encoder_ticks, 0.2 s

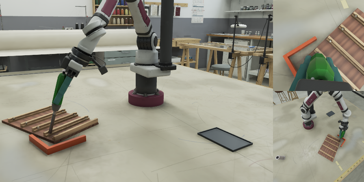R joints -39 36 97 -55 45 81, 444 228 136, 47 -17 -86, -35 -94 -1, 29. Camera 574 1058 379, -43 -87 -26, -90 44 0
1602,2457,3153,1424,2564,2965,29

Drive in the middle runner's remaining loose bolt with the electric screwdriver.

1582,2455,3170,1369,2572,3027,0
